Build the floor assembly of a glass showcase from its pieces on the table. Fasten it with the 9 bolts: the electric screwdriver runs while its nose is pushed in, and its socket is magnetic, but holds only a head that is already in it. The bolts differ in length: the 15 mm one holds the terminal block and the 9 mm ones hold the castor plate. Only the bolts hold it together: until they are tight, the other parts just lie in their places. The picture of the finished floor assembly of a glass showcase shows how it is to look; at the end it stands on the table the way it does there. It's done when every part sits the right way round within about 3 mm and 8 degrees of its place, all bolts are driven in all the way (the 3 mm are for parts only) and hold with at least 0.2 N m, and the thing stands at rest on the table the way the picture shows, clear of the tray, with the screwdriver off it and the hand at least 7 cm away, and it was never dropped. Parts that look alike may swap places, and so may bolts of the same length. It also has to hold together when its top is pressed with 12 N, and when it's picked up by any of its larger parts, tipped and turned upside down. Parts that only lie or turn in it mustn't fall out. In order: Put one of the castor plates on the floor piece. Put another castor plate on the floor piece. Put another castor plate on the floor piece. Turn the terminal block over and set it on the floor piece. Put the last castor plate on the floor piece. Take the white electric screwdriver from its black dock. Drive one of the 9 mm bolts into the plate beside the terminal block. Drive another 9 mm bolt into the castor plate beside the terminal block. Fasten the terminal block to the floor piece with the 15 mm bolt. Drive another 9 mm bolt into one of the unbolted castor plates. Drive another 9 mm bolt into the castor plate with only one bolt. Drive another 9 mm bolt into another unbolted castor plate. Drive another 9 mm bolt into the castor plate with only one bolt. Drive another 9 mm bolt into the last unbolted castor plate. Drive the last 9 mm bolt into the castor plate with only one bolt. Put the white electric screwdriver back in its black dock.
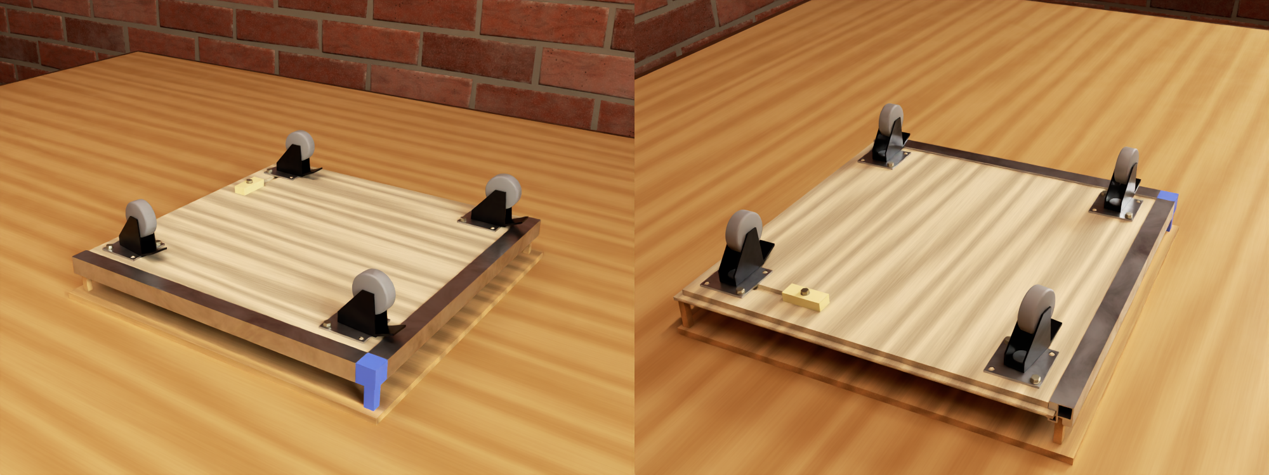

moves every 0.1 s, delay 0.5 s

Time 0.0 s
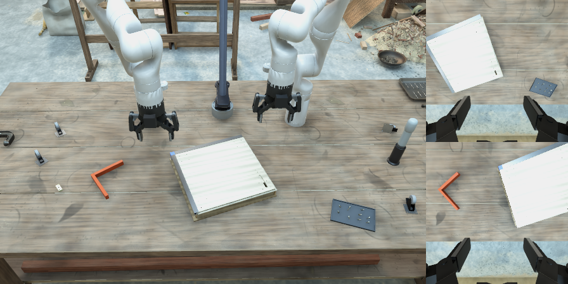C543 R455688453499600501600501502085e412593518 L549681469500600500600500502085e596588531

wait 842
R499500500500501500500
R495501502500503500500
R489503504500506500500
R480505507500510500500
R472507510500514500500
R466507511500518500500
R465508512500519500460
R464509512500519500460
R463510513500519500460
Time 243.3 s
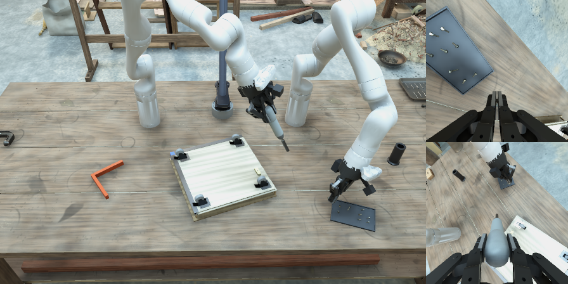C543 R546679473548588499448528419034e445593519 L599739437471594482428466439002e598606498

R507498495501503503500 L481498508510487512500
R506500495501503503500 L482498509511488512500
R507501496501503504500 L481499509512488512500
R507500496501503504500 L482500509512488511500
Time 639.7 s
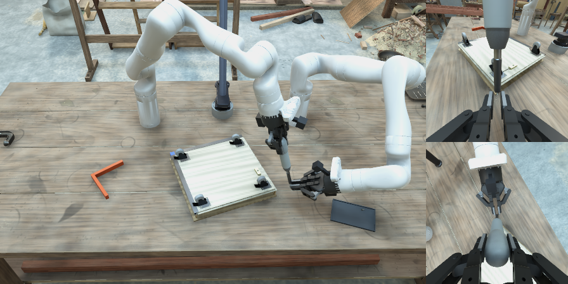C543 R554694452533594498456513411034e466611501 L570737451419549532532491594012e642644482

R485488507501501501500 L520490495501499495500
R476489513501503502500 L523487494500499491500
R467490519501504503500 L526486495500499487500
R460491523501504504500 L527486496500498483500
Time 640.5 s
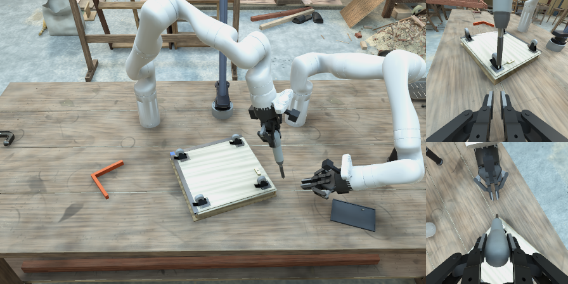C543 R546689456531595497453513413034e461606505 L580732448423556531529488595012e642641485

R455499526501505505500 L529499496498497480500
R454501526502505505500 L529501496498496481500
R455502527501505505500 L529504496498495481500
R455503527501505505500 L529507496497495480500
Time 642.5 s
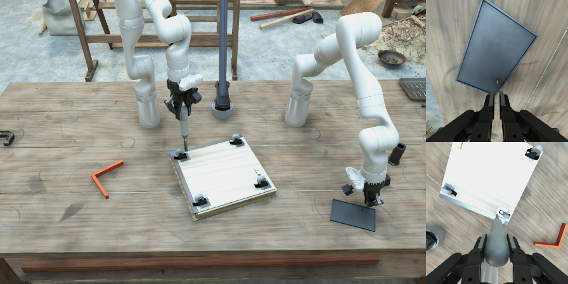C543 R472701500505600497428501430034e427583557 L634748440522597505482499598008e602614490

hold
hold
hold
hold
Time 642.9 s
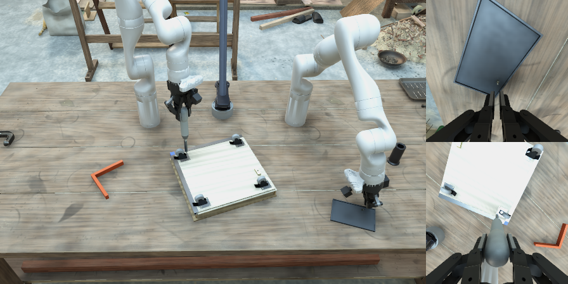C543 R472702500505600497428501430034e427583557 L634749440523597505482500598008e601615489

hold
hold
hold
hold
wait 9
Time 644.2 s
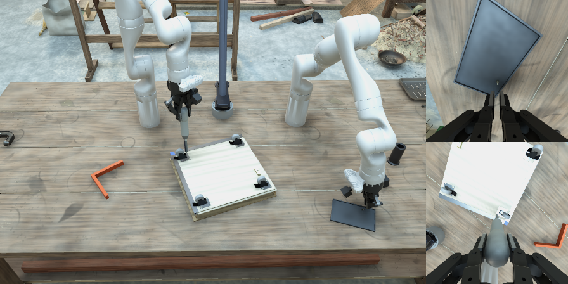C543 R472702500505600497428501430034e427583557 L634749440523597505482500598008e601614489

hold
hold
hold
hold
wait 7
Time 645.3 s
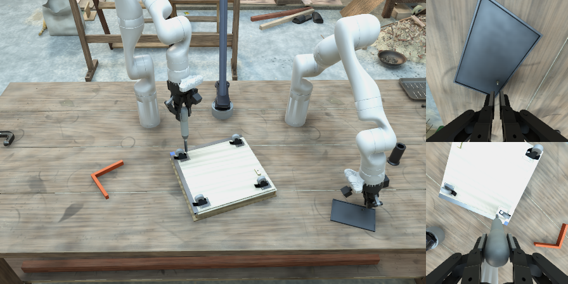C543 R472702500505600497428501430034e427583557 L634749440523597505482500598008e601614489

hold
hold
hold
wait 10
L500501500
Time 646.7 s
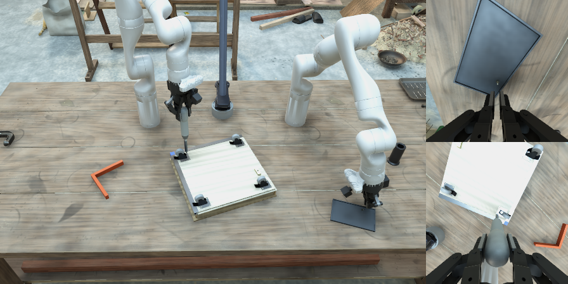C543 R472702500505600497428501430034e427583557 L634749440523597505482500598008e601614489

R501501499 L500502500
R501502499 L500504500500499500500
R500503500 L500507500
R500502500 L500509500500499500500
L500510500500499500500
L501508500
R501501500 L500507500
L500505501
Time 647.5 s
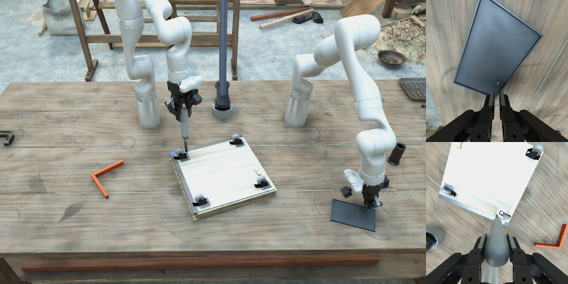C543 R473702500505600497428501430034e427583556 L634750440523597505482500598008e601615488

R500501501 L500504501
R499501501500500500500 L500502500
R498501500
R498501498
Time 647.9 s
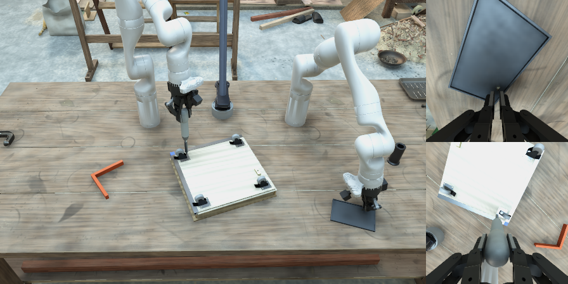C543 R473703500504600497428501430034e427583556 L634753440523597505480500598008e601617486

R499501498 L500502500
R500501498
R501501499
hold
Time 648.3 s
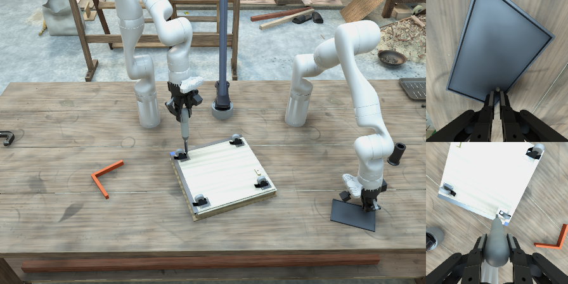C543 R473703500504600496428501430034e427583556 L634755440523597505480500598008e601618486

R500501501
hold
R499502501
hold
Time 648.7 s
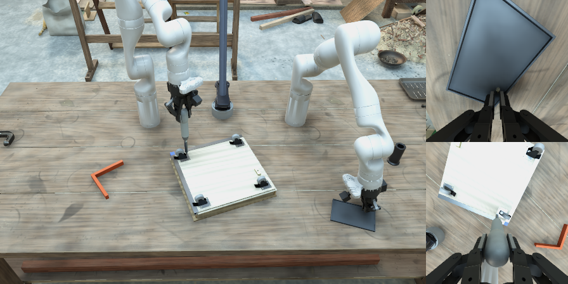C543 R472703499505600498428502430034e427583555 L634755440523597505480500598008e601618486

hold
R500502500
hold
hold
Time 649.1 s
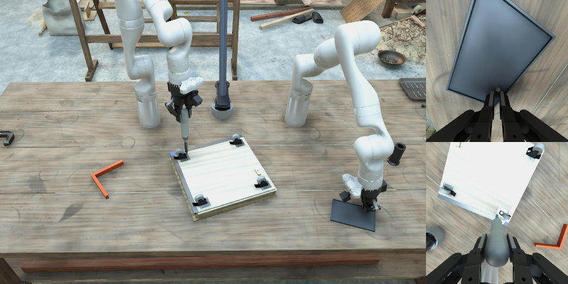C543 R473703499504600497428501430034e427583555 L634755440523597505480500598008e601618486

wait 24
R499499500
R499498501
R499498500
hold
R501499499
R501500500
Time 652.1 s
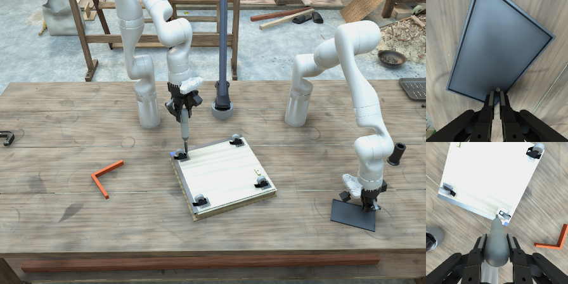C543 R473703500504600497428501430034e427583555 L634755440523597505480500598008e601618486

R500500500
R500501500
R501501501
hold
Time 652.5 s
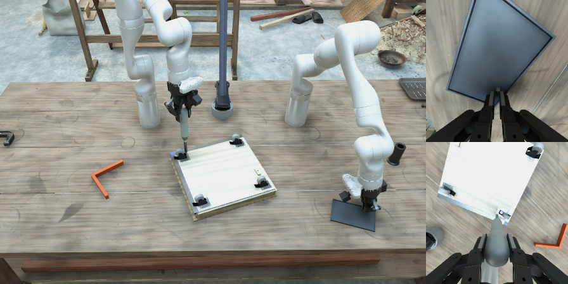C543 R472703500504600497428501430034e427583555 L634755440523597505480500598008e601618486

R500501502
R498501502
R497501501
R497501499
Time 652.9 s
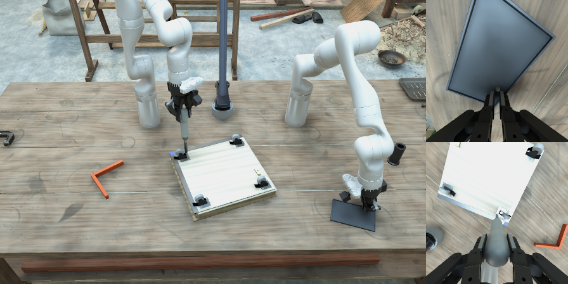C543 R472703500504600497428501430034e427583555 L634755440523597505480500598008e601618486

R499501497
R501501497
R502501498
R503501500
